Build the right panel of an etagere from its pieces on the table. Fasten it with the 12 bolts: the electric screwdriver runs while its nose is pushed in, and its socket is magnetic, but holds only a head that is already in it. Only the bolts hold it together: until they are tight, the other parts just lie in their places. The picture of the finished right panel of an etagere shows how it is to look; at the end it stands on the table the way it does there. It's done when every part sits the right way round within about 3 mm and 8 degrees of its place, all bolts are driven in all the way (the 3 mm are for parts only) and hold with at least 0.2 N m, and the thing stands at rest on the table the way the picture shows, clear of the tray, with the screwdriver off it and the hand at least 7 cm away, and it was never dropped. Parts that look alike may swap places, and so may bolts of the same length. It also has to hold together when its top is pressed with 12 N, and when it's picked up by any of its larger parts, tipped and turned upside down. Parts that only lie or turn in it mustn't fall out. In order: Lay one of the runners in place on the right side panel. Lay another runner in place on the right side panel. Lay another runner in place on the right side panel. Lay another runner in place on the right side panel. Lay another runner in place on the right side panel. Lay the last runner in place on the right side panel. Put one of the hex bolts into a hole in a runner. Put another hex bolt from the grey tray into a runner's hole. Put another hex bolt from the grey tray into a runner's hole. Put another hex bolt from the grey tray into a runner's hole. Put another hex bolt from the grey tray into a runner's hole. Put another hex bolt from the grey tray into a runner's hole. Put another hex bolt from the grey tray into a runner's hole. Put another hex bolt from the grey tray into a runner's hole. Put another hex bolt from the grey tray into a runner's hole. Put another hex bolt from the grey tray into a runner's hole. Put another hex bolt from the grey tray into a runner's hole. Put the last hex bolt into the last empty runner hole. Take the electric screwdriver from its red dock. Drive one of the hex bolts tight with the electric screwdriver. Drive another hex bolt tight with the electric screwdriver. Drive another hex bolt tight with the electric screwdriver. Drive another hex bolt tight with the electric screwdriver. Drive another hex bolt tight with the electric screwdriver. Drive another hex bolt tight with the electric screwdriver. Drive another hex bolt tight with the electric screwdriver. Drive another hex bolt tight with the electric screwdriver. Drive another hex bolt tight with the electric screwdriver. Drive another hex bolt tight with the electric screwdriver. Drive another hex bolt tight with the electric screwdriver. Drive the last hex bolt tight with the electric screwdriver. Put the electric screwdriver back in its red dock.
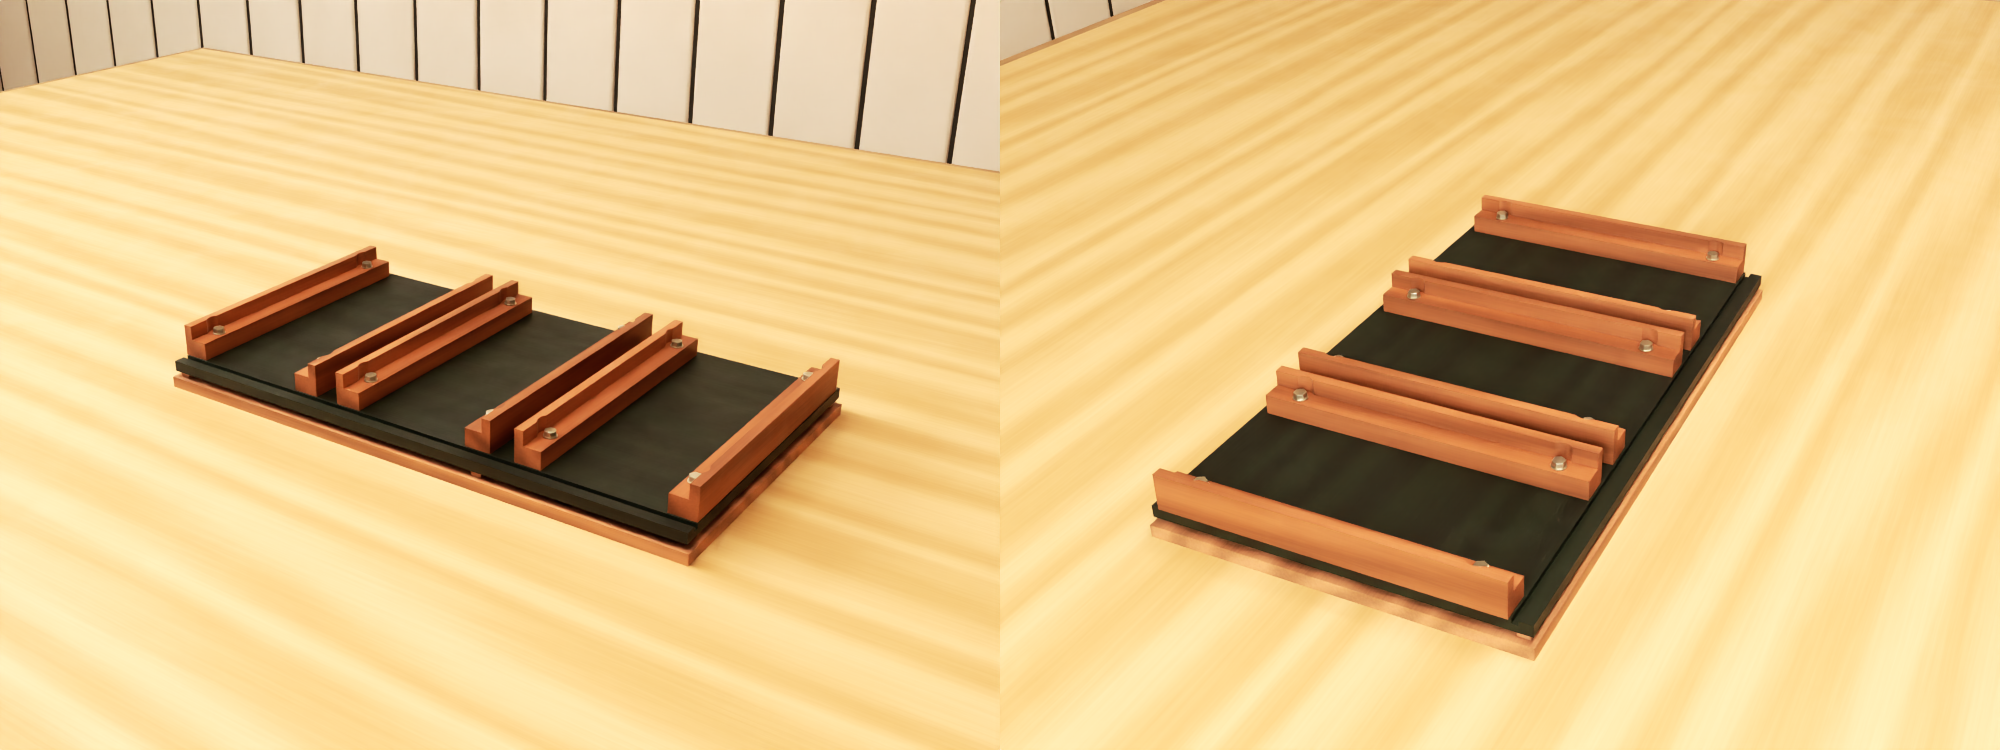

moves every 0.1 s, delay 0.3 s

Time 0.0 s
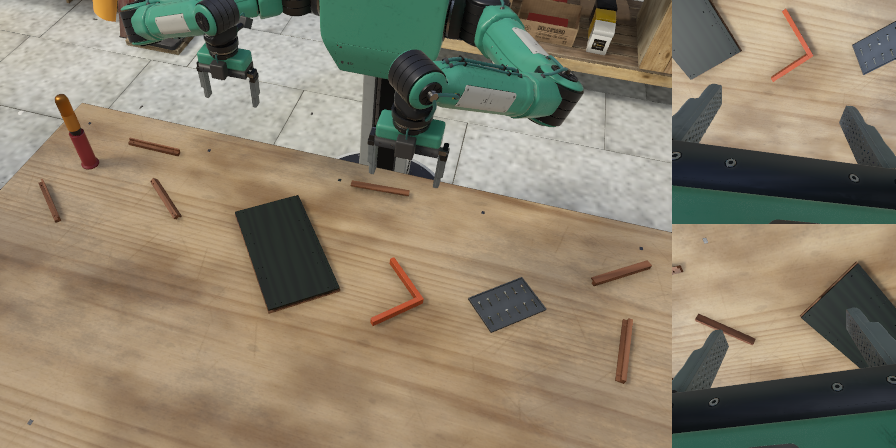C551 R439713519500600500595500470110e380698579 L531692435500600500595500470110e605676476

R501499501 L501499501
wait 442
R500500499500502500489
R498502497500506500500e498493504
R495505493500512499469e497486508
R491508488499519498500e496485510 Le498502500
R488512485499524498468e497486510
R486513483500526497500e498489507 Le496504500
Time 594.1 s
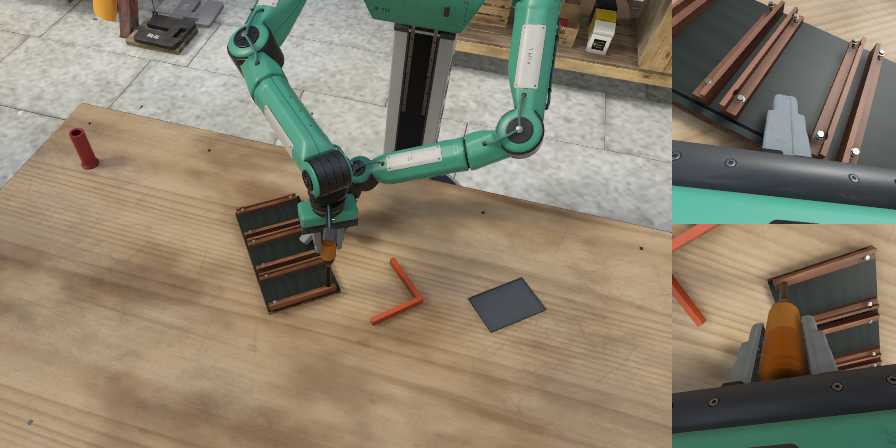C551 R495739430500600500402500478033e457678515 L480776462434551445436500577000e602713489

hold
hold
hold
hold
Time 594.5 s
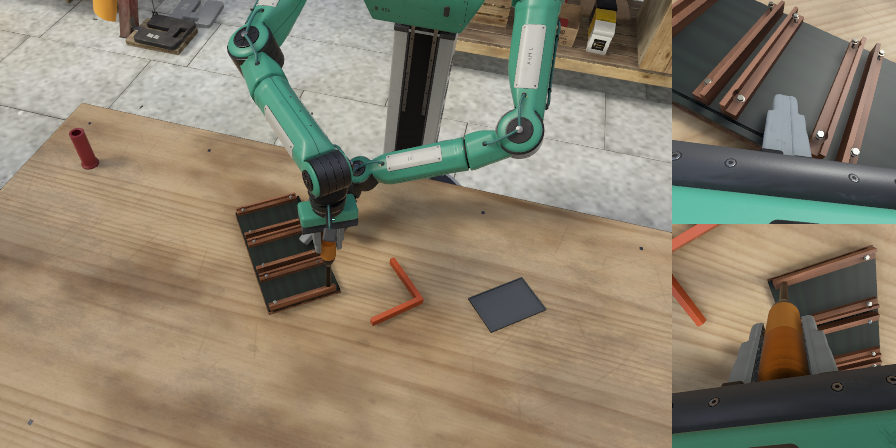C551 R495739430500600500402500478033e457678515 L480776462434551445436500577000e602713489

hold
hold
hold
hold
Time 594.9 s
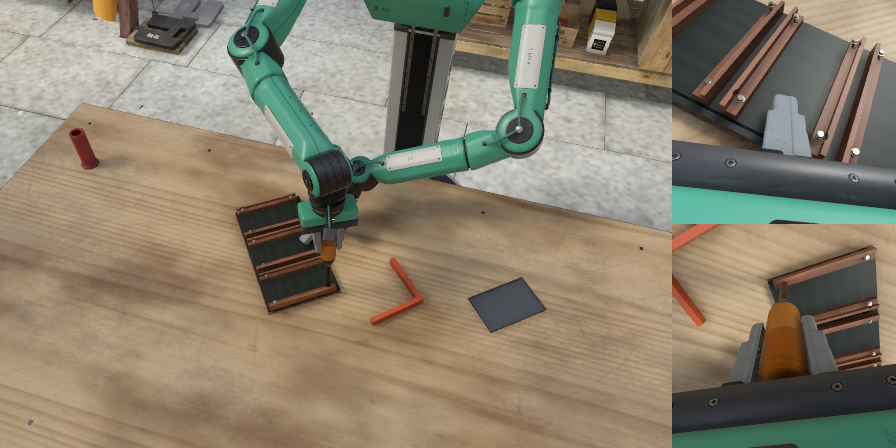C551 R495739430500600500402500478033e457678515 L480776462434551445436500577000e602713489

hold
hold
hold
hold
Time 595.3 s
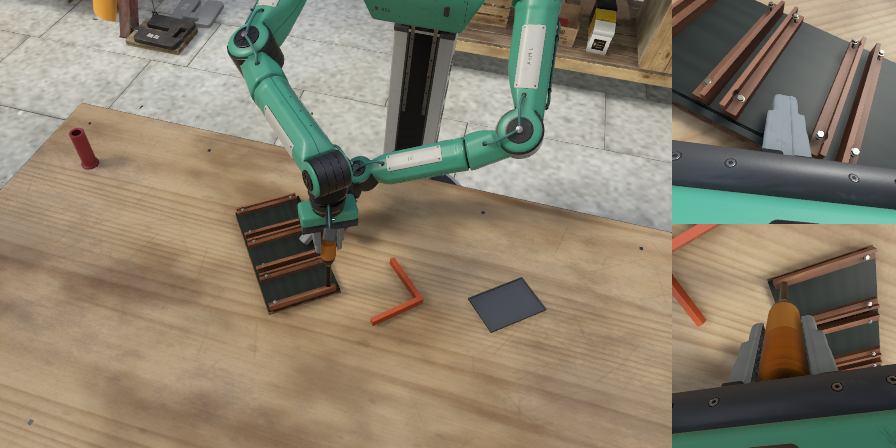C551 R495739430500600500402500478033e457678515 L480776462434551445436500577000e602713489

hold
hold
hold
hold
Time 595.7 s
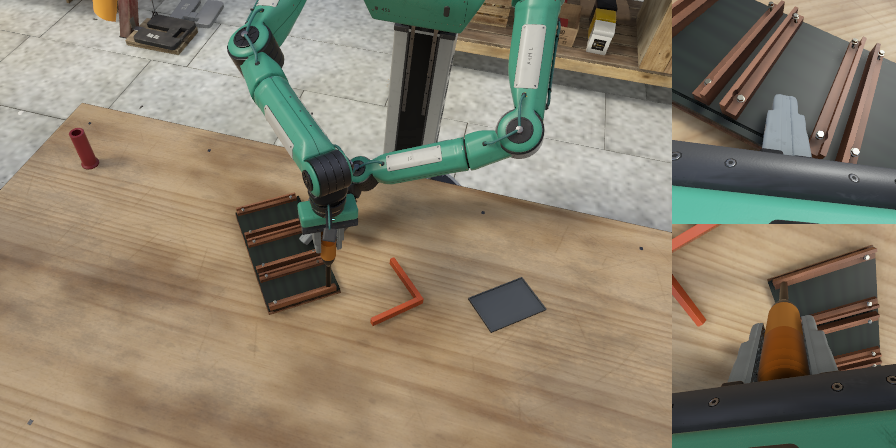C551 R495739430500600500402500478033e457678515 L480776462434551445436500577000e602713489

R500503501
R500500501
R500495501
R500490501
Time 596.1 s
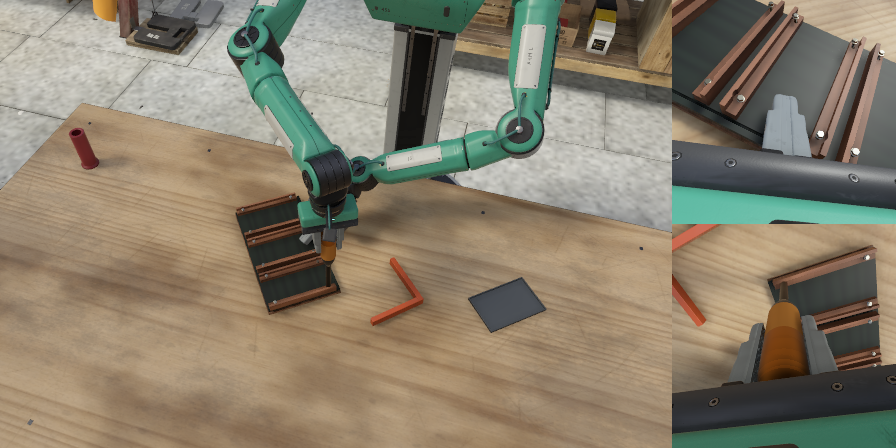C551 R495739430500600500402500478033e457678515 L480776462434551445436500577000e602713489

R495487499
R488485496
R475489493
R463492489
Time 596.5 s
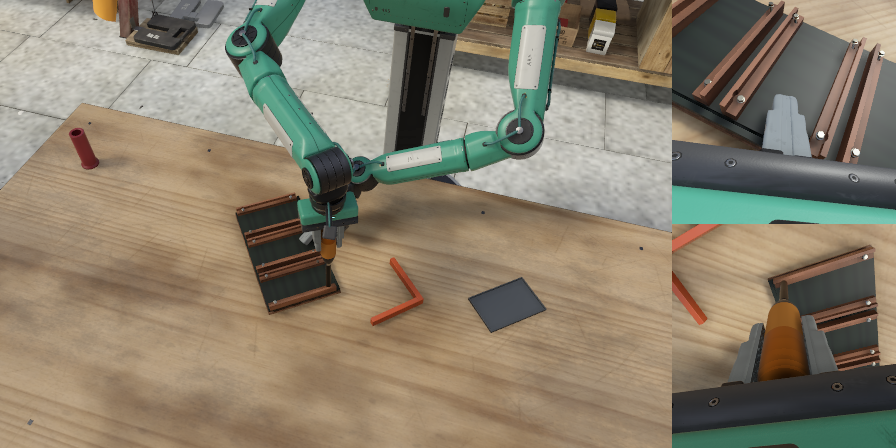C551 R495737430500600499402500478033e456677515 L479776462434551445436500577000e602713489

R457494488
R457496488
R464498490
R474499493
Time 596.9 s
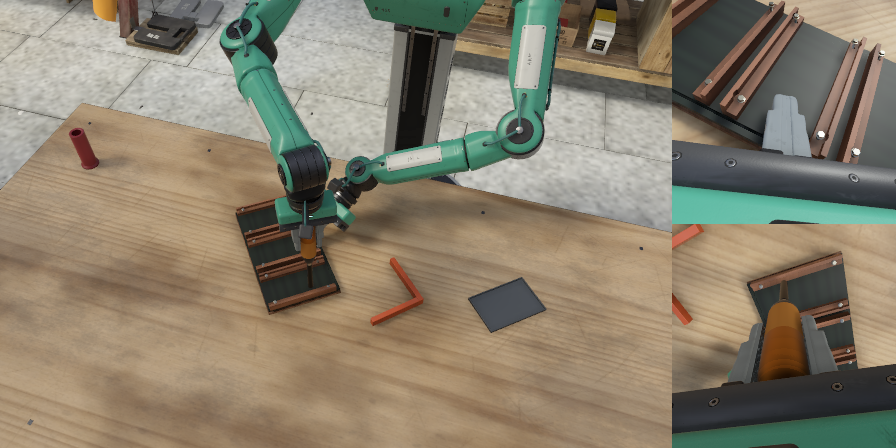C551 R483732426500600500402500478033e454674515 L480776462434551445436500577000e602713489

R482500496
R487499498
R492499499
hold
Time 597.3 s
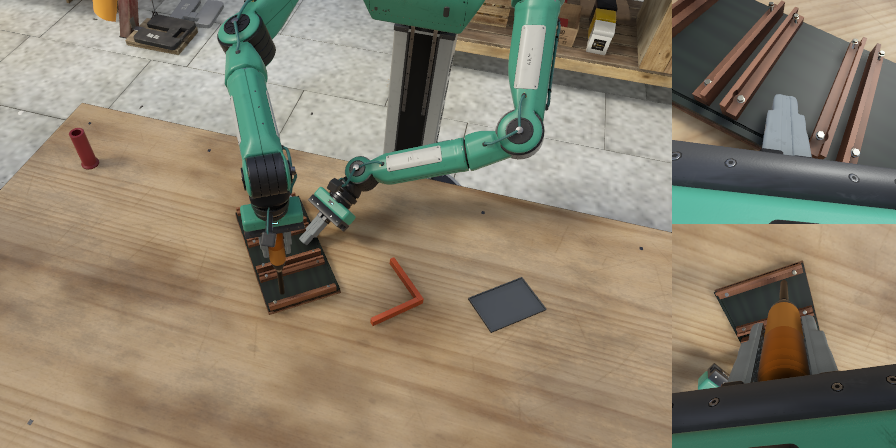C551 R468732422500600500402500478033e453671514 L480776462434551445436500577000e602713489

hold
hold
hold
hold
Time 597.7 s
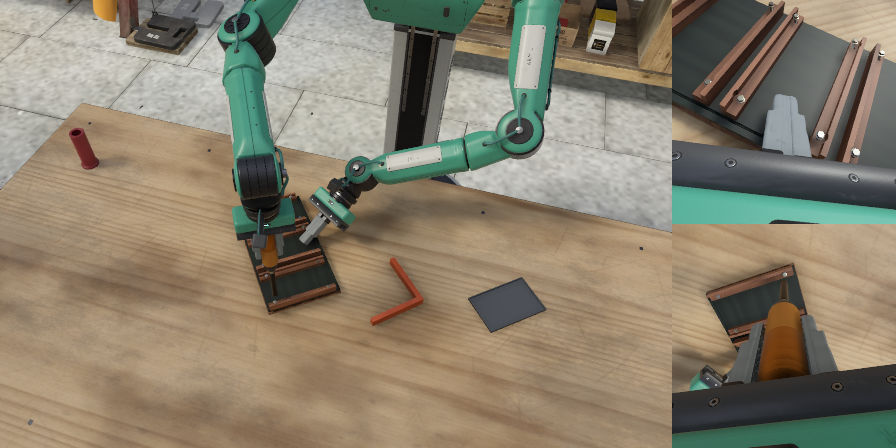C551 R466732421500600499402500478033e454670514 L480776462434551445436500577000e602713489

hold
hold
hold
hold
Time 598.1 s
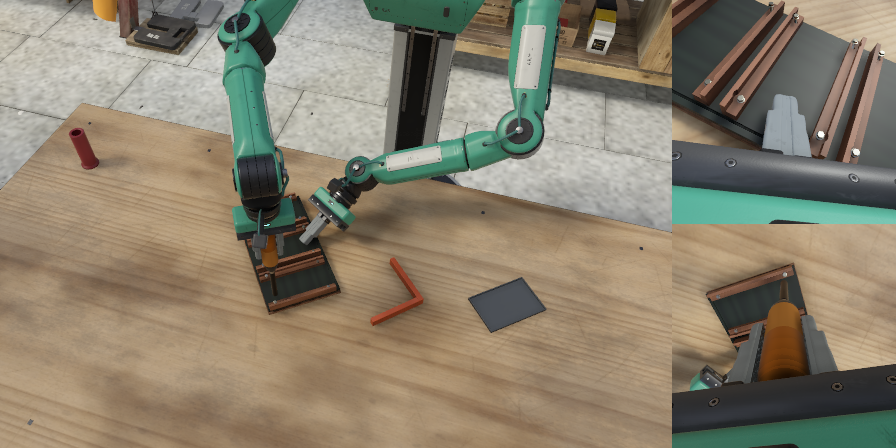C551 R466732421500600499402500478033e454670514 L480776462434551445436500577000e602713489

hold
hold
hold
hold
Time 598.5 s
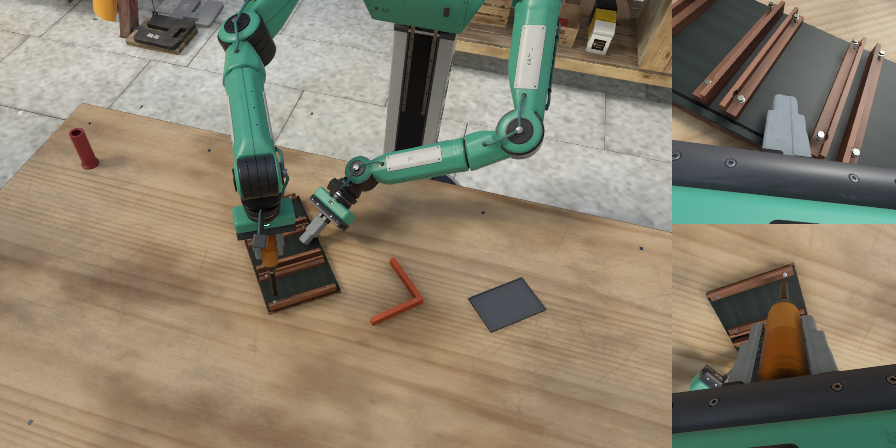C551 R466732421500600499402500478033e454670514 L480776462434551445436500577000e602713489

hold
hold
hold
hold
hold
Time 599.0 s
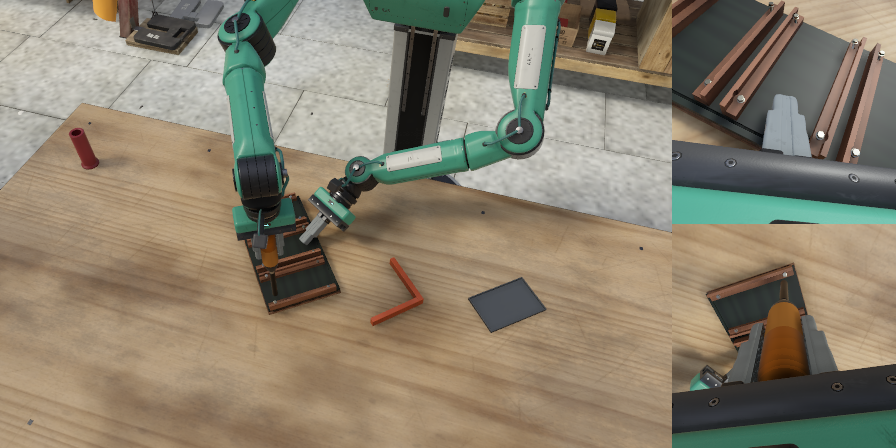C551 R466732421500600499402500478033e454670514 L480776462434551445436500577000e602713489

hold
hold
hold
hold
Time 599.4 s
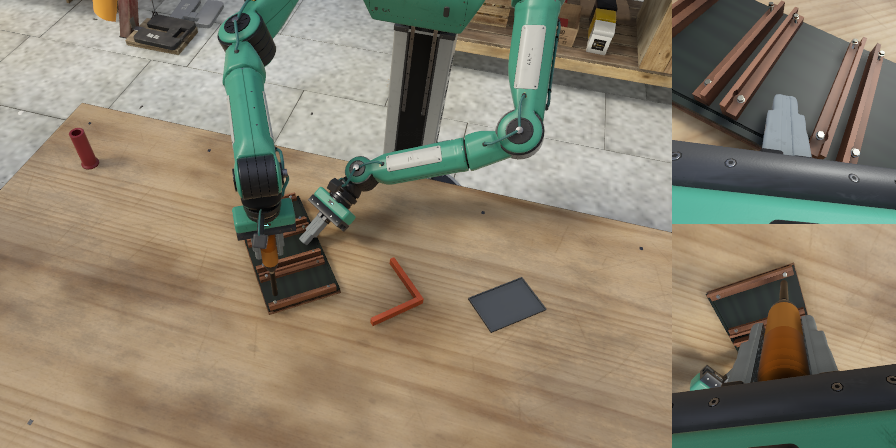C551 R466732421500600499402500478033e454670514 L480776462434551445436500577000e602713489

hold
hold
hold
hold
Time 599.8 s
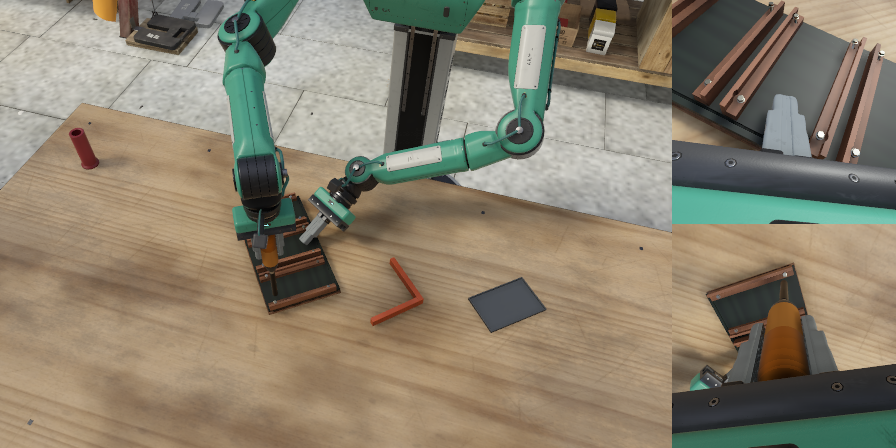C551 R466732421500600499402500478033e454670514 L480776462434551445436500577000e602713489

hold
hold
hold
hold
